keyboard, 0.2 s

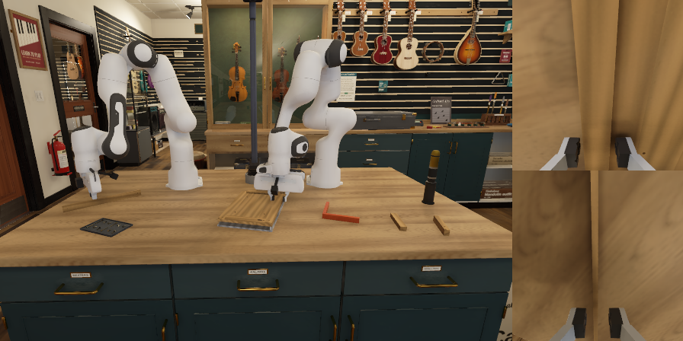R -692 415 1154, 0 100 0, 64 0 -77, 22. L 89 420 1115, 0 100 1, -97 0 24, 35. Camera 463, 0 26 97, 100 1 0

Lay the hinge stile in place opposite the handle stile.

R> a1 f9 w2
